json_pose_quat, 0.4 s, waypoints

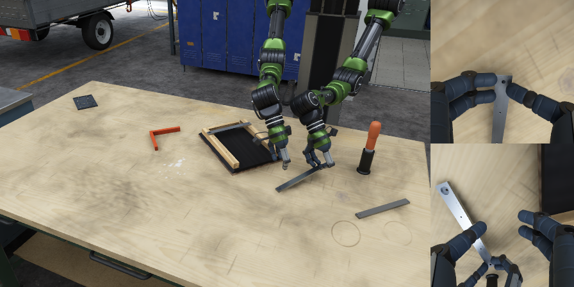R 743 -7 62, -16 15 -98, -77 -63 3, 41, tips 0 -30 145, 12 29 146, -12 29 147. L 691 118 35, -4 14 -99, 62 78 9, 10, tips 0 13 129, 12 -14 131, -12 -14 130. Base. Camera 1758 188 764, -78 -34 -53, -40 92 0
{"right": {"position": [0.743, -0.007, 0.062], "rotation": [0.032, -0.897, 0.427, 0.106], "gripper": 0.041, "thumb": [0.000, -0.030, 0.145], "index": [0.012, 0.029, 0.146], "middle": [-0.012, 0.029, 0.147]}, "left": {"position": [0.691, 0.118, 0.035], "rotation": [0.040, -0.327, -0.942, -0.059], "gripper": 0.010, "thumb": [0.000, 0.013, 0.129], "index": [0.012, -0.014, 0.131], "middle": [-0.012, -0.014, 0.130]}, "base": [0.000, 0.000, 0.000]}

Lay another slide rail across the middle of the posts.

{"right": {"gripper": 0.042, "thumb": [0.000, -0.030, 0.146], "middle": [-0.012, 0.029, 0.146]}, "left": {"position": [0.679, 0.077, 0.035], "rotation": [0.034, -0.422, -0.904, -0.064], "gripper": 0.000, "thumb": [0.000, 0.005, 0.124], "index": [0.012, -0.007, 0.127], "middle": [-0.012, -0.009, 0.128]}}
